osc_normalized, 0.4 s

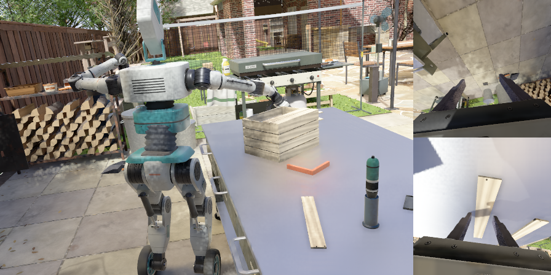R 587 -663 780, 29 -50 -82, 87 50 0, 62. L 491 373 1055, 49 9 -87, -18 98 0, 100. Base. Camera -1607 -700 1380, 92 26 -29, 24 -96 -11

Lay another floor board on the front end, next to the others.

[0.000, 0.000, 0.000, 0.000, 0.000, 0.000, 0.51, 0.000, 0.000, 0.000, 0.000, 0.000, 0.000, -0.57, 0.000, 0.000, 0.000]
